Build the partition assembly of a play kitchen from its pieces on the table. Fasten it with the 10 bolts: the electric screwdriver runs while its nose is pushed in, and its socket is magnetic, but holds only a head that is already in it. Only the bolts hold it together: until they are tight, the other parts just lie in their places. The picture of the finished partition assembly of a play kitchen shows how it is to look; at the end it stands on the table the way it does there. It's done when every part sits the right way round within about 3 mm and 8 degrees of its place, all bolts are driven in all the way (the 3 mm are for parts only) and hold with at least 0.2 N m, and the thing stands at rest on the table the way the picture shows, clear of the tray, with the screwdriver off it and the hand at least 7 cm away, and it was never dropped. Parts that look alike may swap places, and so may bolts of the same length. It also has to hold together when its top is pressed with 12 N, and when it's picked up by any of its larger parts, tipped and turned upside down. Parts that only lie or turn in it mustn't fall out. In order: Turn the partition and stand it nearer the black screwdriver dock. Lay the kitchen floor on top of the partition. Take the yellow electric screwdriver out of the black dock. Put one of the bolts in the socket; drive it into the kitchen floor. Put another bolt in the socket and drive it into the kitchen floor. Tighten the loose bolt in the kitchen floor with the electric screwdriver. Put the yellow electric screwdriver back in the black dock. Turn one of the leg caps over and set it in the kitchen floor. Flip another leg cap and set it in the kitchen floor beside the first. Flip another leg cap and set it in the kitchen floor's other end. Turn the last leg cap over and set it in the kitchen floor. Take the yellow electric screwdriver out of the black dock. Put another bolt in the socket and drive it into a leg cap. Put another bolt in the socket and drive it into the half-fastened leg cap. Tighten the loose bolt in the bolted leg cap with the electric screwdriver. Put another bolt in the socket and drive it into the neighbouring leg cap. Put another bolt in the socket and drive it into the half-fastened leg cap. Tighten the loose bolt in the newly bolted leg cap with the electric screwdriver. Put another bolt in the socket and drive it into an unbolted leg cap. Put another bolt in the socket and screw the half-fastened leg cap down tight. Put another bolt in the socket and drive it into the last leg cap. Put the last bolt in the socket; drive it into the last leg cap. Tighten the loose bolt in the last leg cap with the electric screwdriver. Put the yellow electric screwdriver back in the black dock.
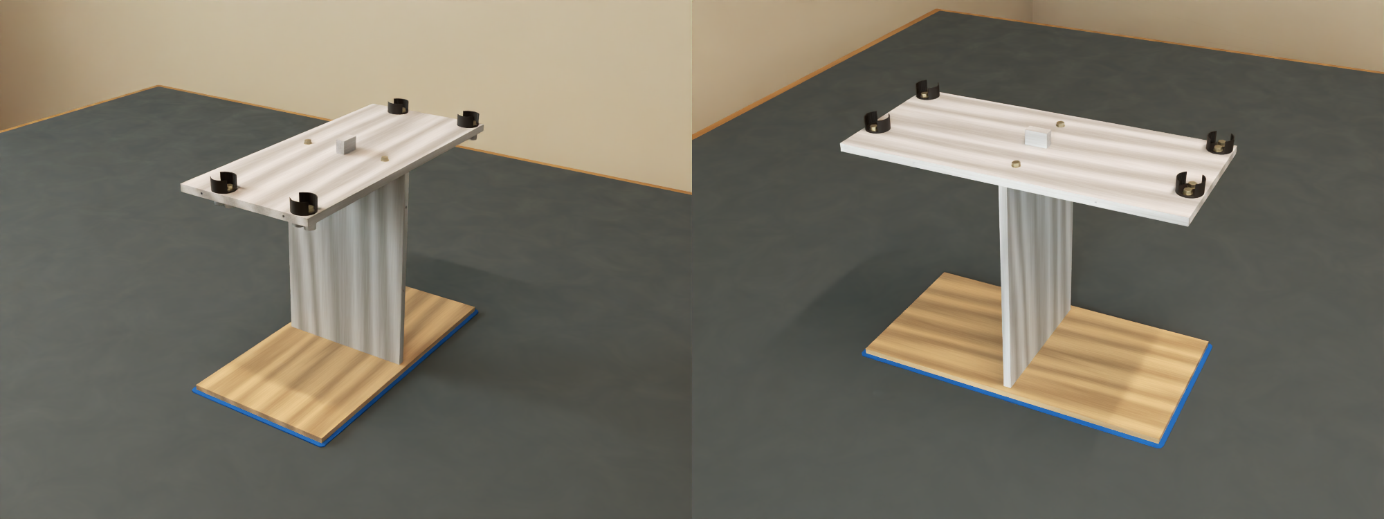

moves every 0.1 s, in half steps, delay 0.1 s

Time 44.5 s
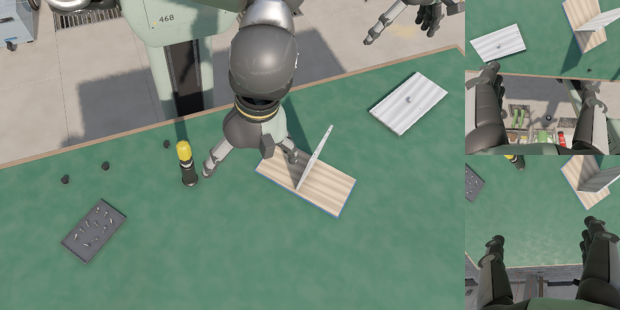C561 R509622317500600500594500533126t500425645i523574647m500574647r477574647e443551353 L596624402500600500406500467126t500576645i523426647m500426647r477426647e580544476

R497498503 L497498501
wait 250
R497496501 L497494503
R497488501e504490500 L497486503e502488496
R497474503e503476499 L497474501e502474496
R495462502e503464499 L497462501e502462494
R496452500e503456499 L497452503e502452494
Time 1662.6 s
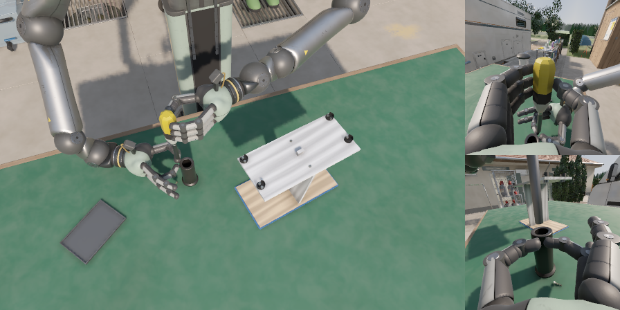C561 R467694351599497485485501401003t500488628i523578645m500510630r477583643e384637415 L469648353420499440440500580026t500524644i523479646m500480646r477480647e582641449

R492498503499500502500 L509494508
R486498503496496509500t500499500i500505498m500502500r500504498 L512494516
R482498501493490516500t500499501i500513493r500511493 L514494528
R479502497488482527500t500499501i500514492r500514490 L515492541
R483506495484476537500t500499501i500513491r500512491 L516490553
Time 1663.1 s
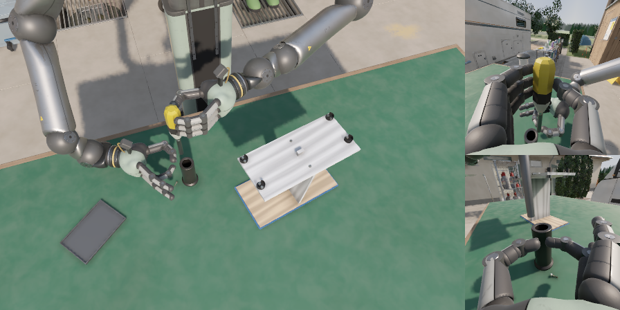C561 R464694351599506491491496401007t500487628i523585641m500512631r477589640e382634414 L472647357420499440440500580026t500524644i523479646m500480646r477480647e585641452

R489508491481472544500t500499501i500513491r500510492 L514490563e529494539
R491510490478468549500i500510492r500507494 L511492564
R494510489477468553500i500507494r500505496 L510494552
R496512489477468553500 L507494540
R499514493478466551500i500504496 L503494523
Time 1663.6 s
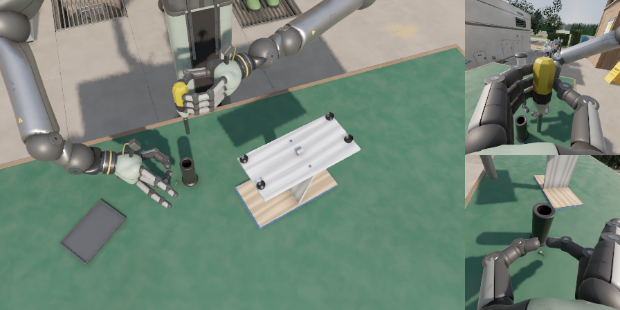C561 R461699349584553513528479406008t500486629i523598633m500512631r477602629e375621398 L475646372420499440440500580026t500524644i523479646m500480646r477480647e592640464

R501514492478466551500i500504496 L502496510
R503516493477466553500 L503498503
R507516494478466551500
R510518498479468548500
R510522498481470544500i500504496
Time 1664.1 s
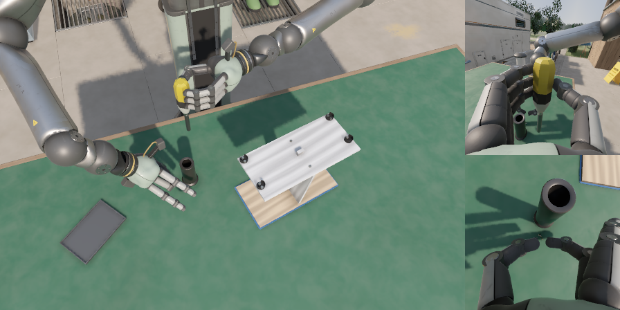C561 R460704346549585520562482423008t500486629i523598633m500512631r477603629e381618387 L475646373420499440440500580026t500524644i523479646m500480646r477480647e592639465

R507522499485476535500
R506520501489484526500
R505516502494492515500i500506494
R503510503498496505500
hold
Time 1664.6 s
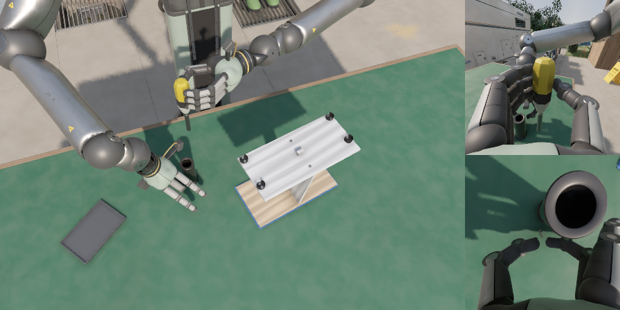C561 R462710346524596516577492436008t500486629i523598633m500512631r477603629e392619379 L475646373420499440440500580026t500524644i523479646m500480646r477480647e592639465

R501500503i500504496
hold
hold
hold
hold
Ri500504496
hold
hold
hold
Ri500504496
hold
hold
hold
Ri500504496
hold
hold
hold
Ri500504496
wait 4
Ri500504496
hold
hold
hold
Ri500504497
hold
hold
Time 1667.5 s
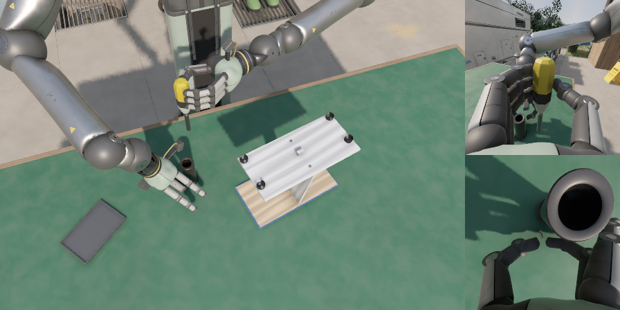C561 R462710346524596516577492437008t500486629i523598634m500512631r477603629e392620379 L475646373420499440440500580026t500524644i523479646m500480646r477480647e592639465

Ri500504496
hold
Ri500504497
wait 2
Ri500501499
hold
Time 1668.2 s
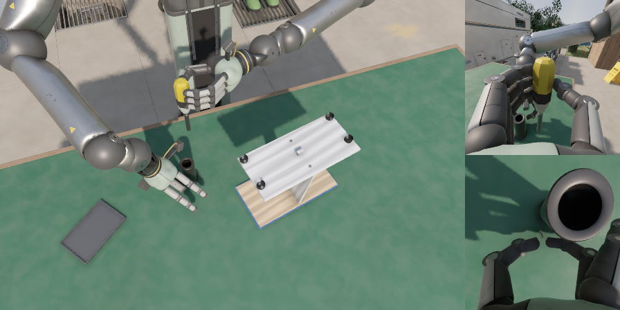C561 R462710346524596516577492437008t500486629i523602629m500512631r477603629e392620379 L475646373420499440440500580026t500524644i523479646m500480646r477480647e592639465

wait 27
R501500503
R504510502500494500500
R504518502499490502500
R504518502499490502500
R501514503500494500500
R501510503
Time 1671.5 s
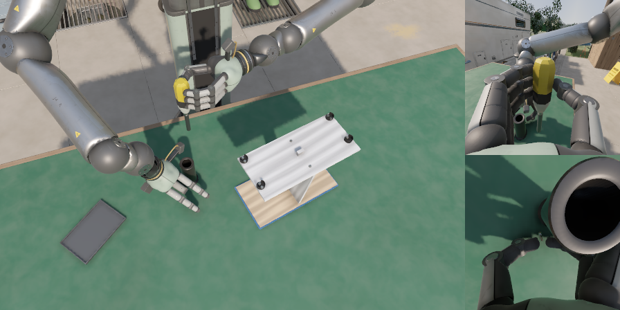C561 R462714346522596517580492441008t500486629i523602629m500512631r477603629e395621378 L475646373420499440440500580026t500524644i523479646m500480646r477480647e592639465

hold
R501500503
Lm500514495
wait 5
R501500503
R501504503
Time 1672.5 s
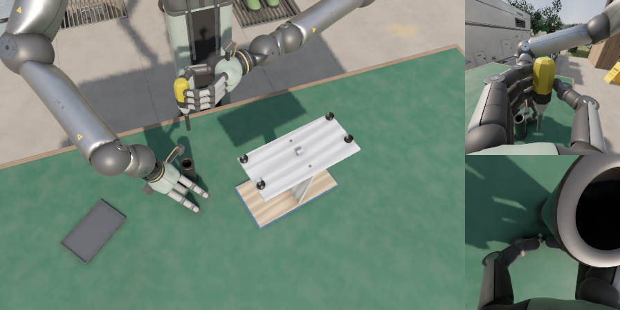C561 R462716346522596518581492442008t500486629i523602629m500512631r477603629e396621378 L475646373420499440440500580026t500524644i523479646m500480646r477480647e592639465

R499506502
R499506502
Rt500499501
Rm500499500
Rt500502501m500496500
R502506501t500503501m500495500
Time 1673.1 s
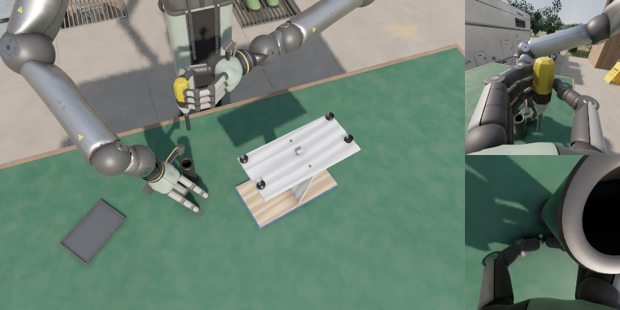C561 R462716346522596518581492442007t500487627i523602629m500511630r477603629e396622378 L475646374420499440440500580026t500524644i523479646m500480646r477480647e592639465

Rm500495500
R502504501m500495500
Rt500503501m500495500
hold
Rt500503501
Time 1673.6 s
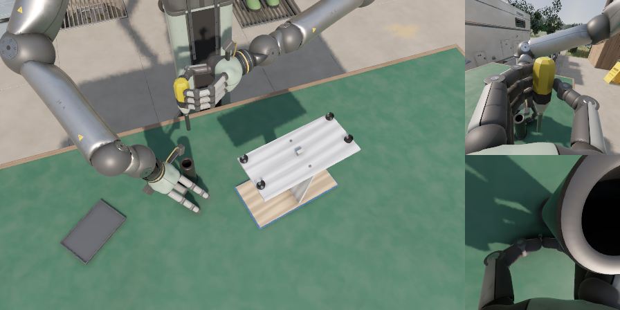C561 R462716346522596518581492442000t500490628i523602629m500506630r477603629e396622378 L475646373420499440440500580026t500524644i523479646m500480646r477480647e592639464

Rt500501501m500500501
Rt500500501i500499501m500497498
Rt500502499i500495504m500494496r500497503
Rt500503498i500494505m500492495r500494505
Ri500494505r500494505
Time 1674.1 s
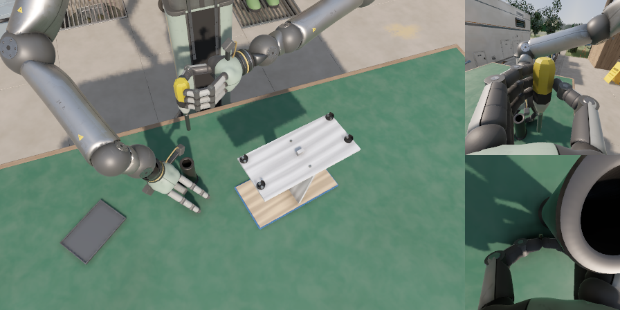C561 R462716346522596518581492442000t500490628i523600631m500505630r477601630e396622378 L475646374420499440440500580026t500524644i523479646m500480646r477480647e592639464

Ri500494505r500494505
Ri500494505r500494505
R499504502i500493505
Ri500494504r500492506
R499502502i500497502r500491506
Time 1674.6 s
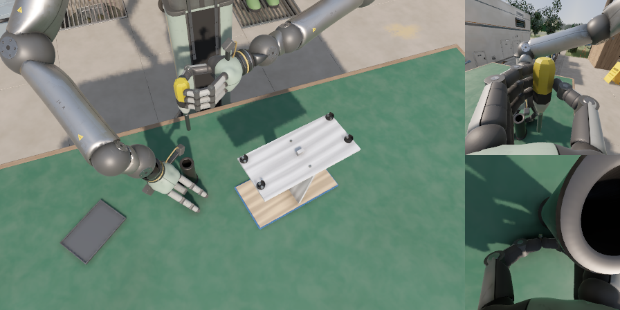C561 R462716346523596517581492442000t500490627i523591639m500505630r477598634e396622378 L475646374420499440440500580026t500524644i523479646m500480646r477480647e592639465

R499500502i500496502m500493496
R498498504i500496502r500493505
R498496504
R498490504t500504498i500496502r500493505
R498482504i500496502m500493496
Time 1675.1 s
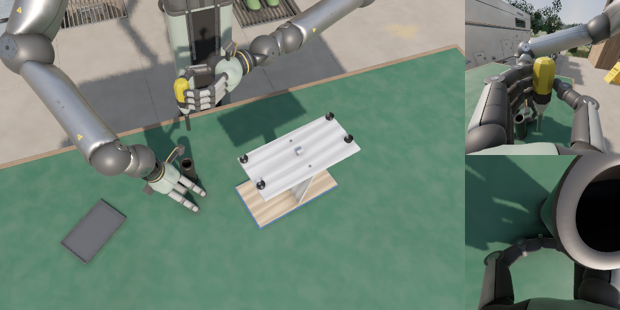C561 R462716346523596517581491442000t500490628i523585642m500505630r477595636e395622378 L475646373420499440440500580026t500524644i523479646m500480646r477480647e592639465

R501472503i500496502r500493504
R502466501i500496502r500493504e495482487
R501474503r500494504
R499490502i500497501r500493504
Rr500496502
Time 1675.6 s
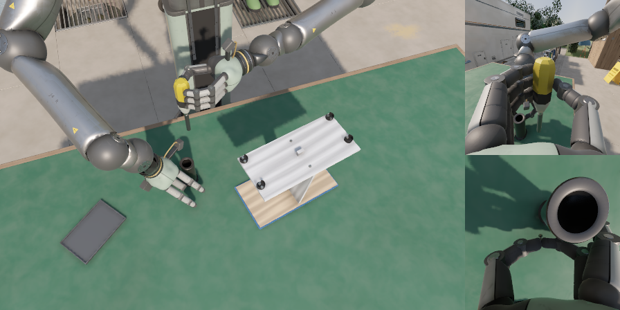C561 R462709346522596518581492442000t500490628i523580644m500505630r477585642e393618377 L475646373420499440440500580026t500524644i523479646m500480646r477480647e592639465

Rr500499500
Ri500499500r500499500 Lt500477491
Rr500498501
Rr500497501
Rr500497501 Lr500515494
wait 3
Lr500515495
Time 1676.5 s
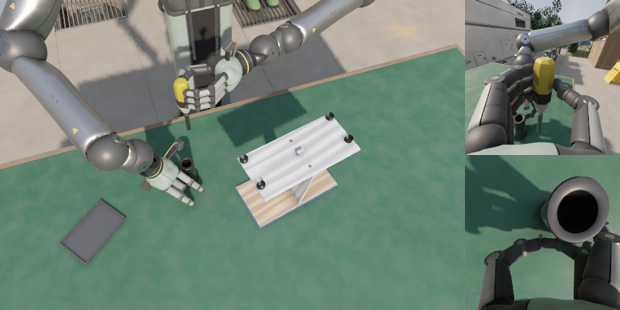C561 R462710346522596518581492442000t500490628i523577645m500505630r477578645e393618377 L475646373420499440440500580026t500524644i523480646m500480646r477480647e592639465

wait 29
Rt500505498
hold
hold
Rm500492496
hold
Rm500492495
hold
hold
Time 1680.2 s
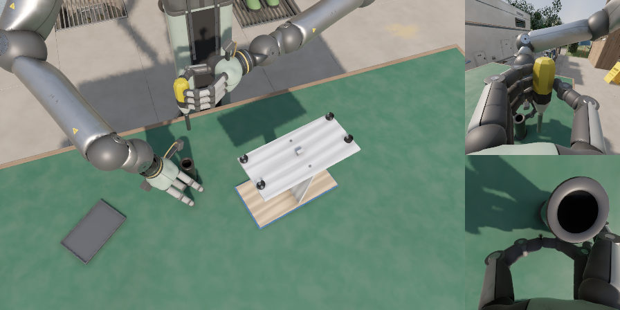C561 R462710346522596518581492442000t500490628i523577645m500505631r477578645e393618377 L475646373420499440440500580026t500524644i523480646m500480646r477480647e592639465

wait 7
Li500514495
hold
hold
hold
hold
hold
Rm500491495
hold
hold
Rt500505497
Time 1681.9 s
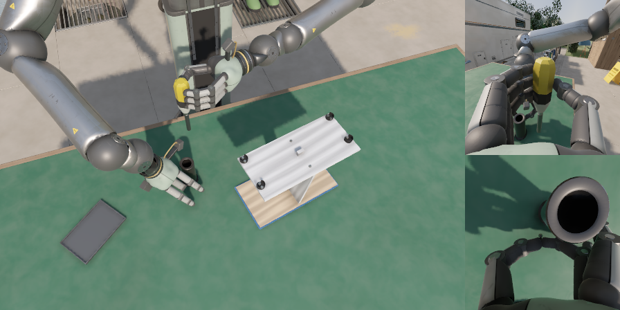C561 R462710346522596518581492442000t500490628i523577645m500505631r477578645e393618377 L475646373420499440440500580026t500524644i523480646m500480646r477480647e592639465

hold
hold
hold
hold
hold
hold
hold
hold
hold
hold
hold
hold
hold
Lr500514495
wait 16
R499496502501500498500 L500498500
R498494504503504493500 L498498490503500499500
R497492503506512487500 L493498475504500500500
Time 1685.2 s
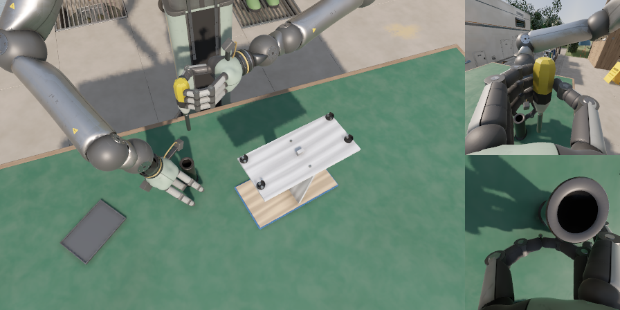C561 R462709346523596518581492442000t500490628i523577645m500505631r477578645e393618377 L475646373420499440440500580026t500524644i523480646m500480646r477480647e592640464

R495488502511518479500m500491494 L489500460507500499500
R491486505515524470500 L486502448512500499500
R489482506518530464500 L484500436514500497500t500476490
R490480509519532460500 L485500430514500497500e477492433
R491478511520532459500 L484500432514500497500
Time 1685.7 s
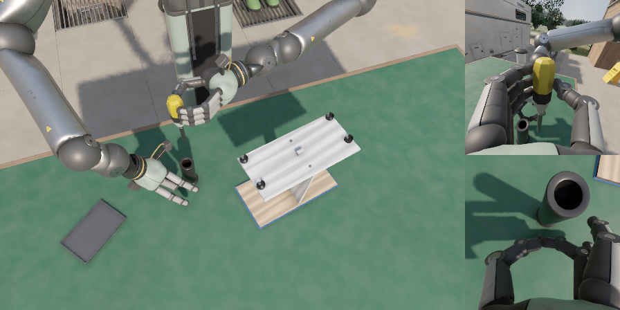C561 R461706347547585522565483426000t500490628i523577645m500505631r477578645e385618383 L472647361420505440440494580026t500524644i523480646m500480646r477480647e587640454

R493480512520530459500 L486504442512500499500
R494480513521530457500 L490506454510498498500
R497480512521530457500 L496506470507498499500
R499480513519530456500 L497504486504500500500
R500482515519530456500 L502504496
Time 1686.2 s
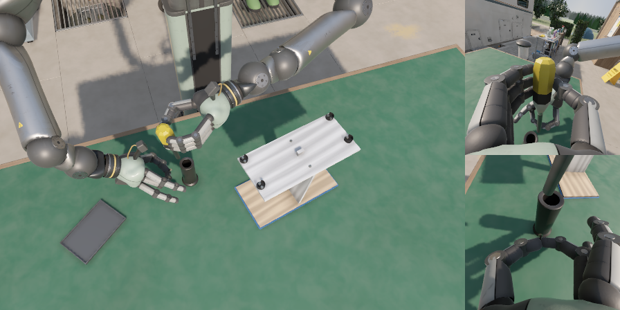C561 R459701349581556517533480408000t500490628i523577645m500505631r477578645e377620395 L468649345420513441440486579026t500524644i523480646m500480646r477480647e581639441

R502484516518530458500
R503486514518528458500
R503486514518528458500
R506488511515526461500
R513490510512522468500
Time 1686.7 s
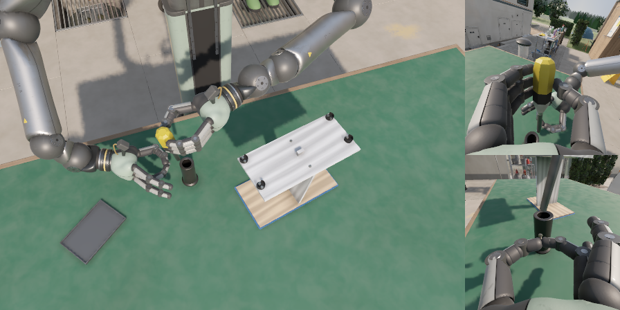C561 R460695352599514496497493400000t500490628i523577645m500504631r477578645e379631411 L468650345420513441440486579026t500524644i523480646m500480646r477480647e581639440

R518492508509516475500
R522494505506510485500
R521496503503506493500
R517498501
R511498500
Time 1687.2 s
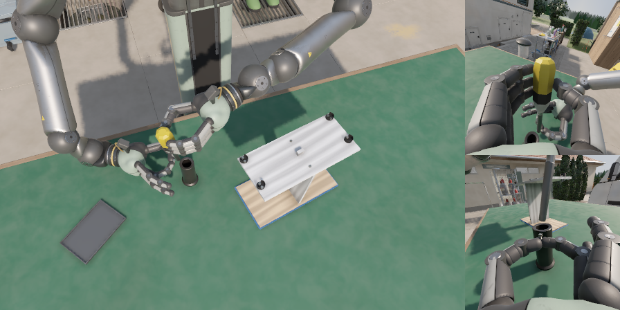C561 R464694352599498486486500401000t500490628i523577645m500504631r477578645e383636415 L468650345420513441440486579026t500524644i523480646m500480646r477480647e580639440

hold
hold
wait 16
R504498502
R510498502
R513498501
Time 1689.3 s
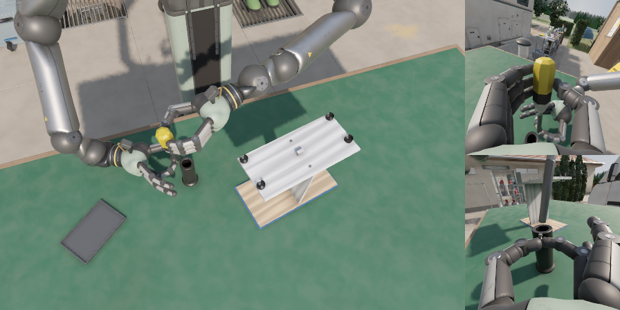C561 R465694352599498486486500401000t500490628i523577645m500504631r477578645e383636415 L468650345420513441440486579026t500524644i523480646m500480646r477480647e580639440

R511498500
Rt500504498
R503498503
R503498503
hold
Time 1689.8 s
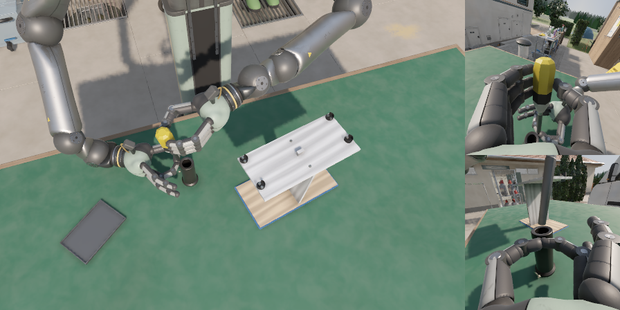C561 R467694352599498486486500401000t500491628i523577645m500503630r477578645e384637415 L468650345420513441440486579026t500524644i523480646m500480646r477480647e580639440

hold
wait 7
Lr500514496
hold
hold
hold
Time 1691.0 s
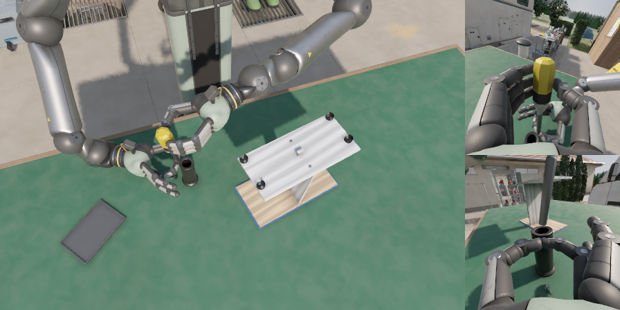C561 R467694352599498486486500401000t500491628i523577645m500503630r477578645e384637415 L468650345420513441440486579026t500524644i523480646m500480646r477480647e581639440

hold
hold
hold
hold
hold
hold
hold
hold
hold
hold
hold
hold
hold
hold
hold
hold
hold
Lr500515495
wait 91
Lr500516494
hold
hold
Lt500476491i500513496r500515495
hold
hold
hold
hold
hold
hold
hold
hold
hold
hold
hold
hold
hold
Ri500501500m500493496r500501500
R498496504t500501499i500509496m500498497r500509496 L505496504
R492496503499498502500t500497501i500518490m500505500r500517491 L509494508
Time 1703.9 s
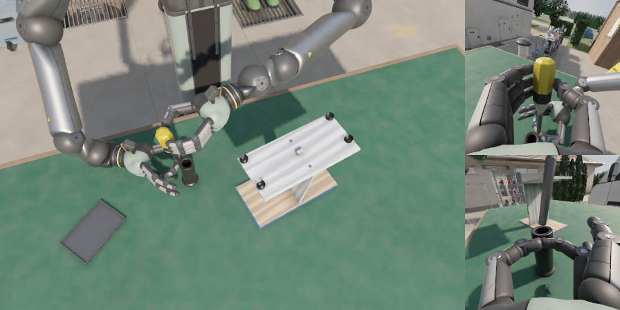C561 R467694352599498486486500401000t500491628i523578645m500504630r477579645e384637416 L468650345420513441440486579026t500524645i523480646m500480646r477480647e581639441

R486498503498496510500t500495501m500508500r500518488 L517492512
R481502503496494520500i500513491r500516489 L526490516
R478506499495488533500i500511491m500505501 L540492519e537488516
R481510498492482544500r500508493 L551492522
R486514496489478554500r500504496 L565492522
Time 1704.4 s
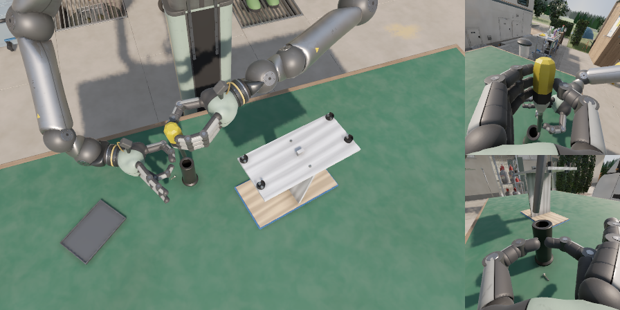C561 R463695352599512491491496400007t500487628i523597633m500511630r477598634e379633415 L473648347420514441440486579026t500524645i523480646m500480646r477480647e586637444

R493516497489478561500m500501500r500504496 L569492522
R495516498488478562500r500504496e477458457 L561494520
R496518498488478562500r500502498 L545496517
R496518498488478562500 L528496510
R499518502485480563500r500502498 L515496506
